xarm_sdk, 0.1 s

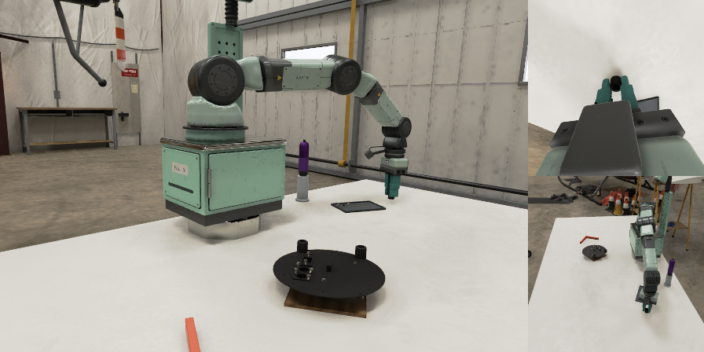R 127 610 795, 1 0 -100, 87 -49 0, 20. Camera 806 -572 1091, -74 65 -19, 66 75 2
arm.set_servo_cartesian([127.2, 610.3, 795.2, 179.8, -0.2, 60.8])
arm.set_gripper_position(183)

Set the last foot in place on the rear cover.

arm.set_servo_cartesian([142.9, 580.3, 807.2, 179.8, -0.2, 61.8])
arm.set_gripper_position(4)
